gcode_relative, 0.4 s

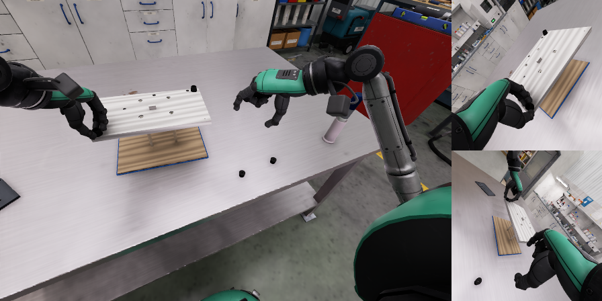R 453 -262 214, 27 13 -95, 66 69 28, 45, tips 15 6 122, 15 89 125, 6 43 74, -10 40 66, -21 39 59. L 568 85 172, 0 0 -100, -87 49 0, 15, tips 16 -34 124, 24 -63 125, 6 -63 125, -10 -43 55, -21 -42 51. Base. Head -24 39. Camera 151 -35 492, 59 -32 -74, -40 -91 7

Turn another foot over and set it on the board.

T1 G91 G1 X-5.6 Y5.0 Z-52.0 A-8.4 B-1.9 C12.0 S22.5
T1 M100 (thumb) 1.2 11.3 -8.9
T1 M100 (index) 0.8 -11.6 -10.9
T2 G91 G1 X0.4 Y-0.9 Z9.6 A0.0 B0.0 C0.0 S40.8
T2 M100 (thumb) -1.1 13.1 0.0
T2 M100 (index) 0.0 -11.0 0.0
T2 M100 (middle) 0.0 -11.4 0.0
T2 M100 (ring) 0.1 3.0 9.3
T2 M100 (little) -0.1 2.9 7.7
